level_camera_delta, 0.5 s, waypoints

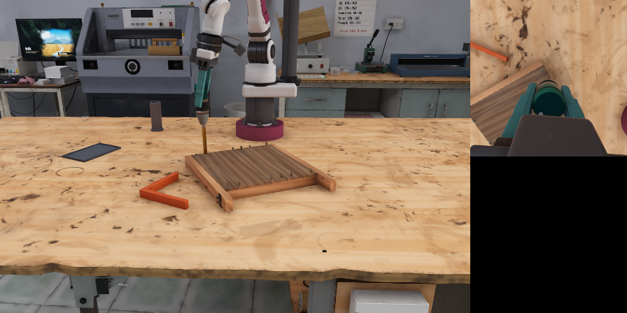R -93 202 1042, -18 98 4, 20 0 98, 35. Camera 384, 0 33 94, 100 1 0

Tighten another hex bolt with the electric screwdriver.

R500503500500501501490
